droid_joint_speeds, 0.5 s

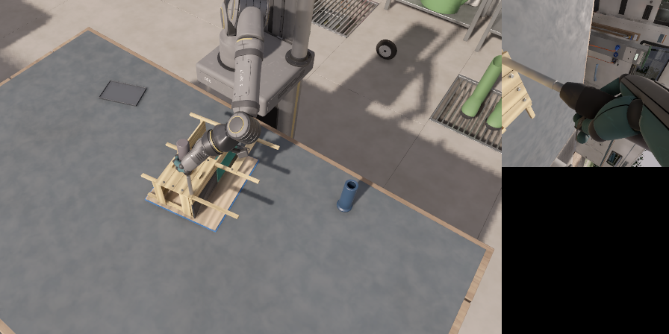R joints -48 46 -14 72 -50 71 37, 536 176 246, -8 -80 -60, 99 0 -13, 0, tips 12 42 102, 17 45 102, 5 27 97. Torso joints 570. Base. Camera 972 724 1138, -48 -35 -81, -60 80 1

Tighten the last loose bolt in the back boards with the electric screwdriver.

[0.03, -0.06, 0.02, 0.06, 0.04, -0.08, 0.03, 1.00, 0.000, 0.000, 0.000, 0.000, 0.000, 0.000, 0.000, 0.000, 0.000, 0.000, 0.000, 0.000, 0.000]
